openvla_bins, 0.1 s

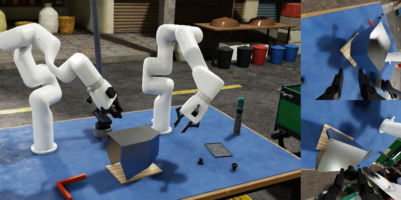R -149 46 1593, 48 72 51, 37 -69 62, 29. L 140 119 1689, -63 78 -2, -78 -63 -2, 34. Camera 882, 5 -94 -34

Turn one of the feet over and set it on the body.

125 129 129 123 126 141 4 136 134 132 136 130 116 98
